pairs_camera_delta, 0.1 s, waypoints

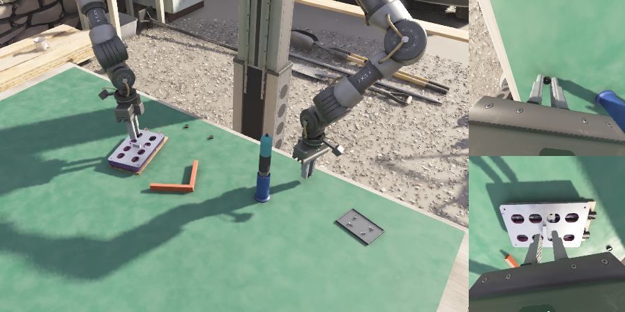R -330 -75 1428, 6 81 58, 13 -58 80, 20. L 230 53 1360, -2 78 63, -79 37 -49, 15. Base. Camera 926, 2 -78 -63

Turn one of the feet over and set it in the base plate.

R: position x=-20 y=-35 z=+11 rotation rx=-17.6 ry=-19.9 rz=-28.6 | L: position x=-39 y=-63 z=+13 rotation rx=+3.7 ry=+7.3 rz=+16.1 grip=-4
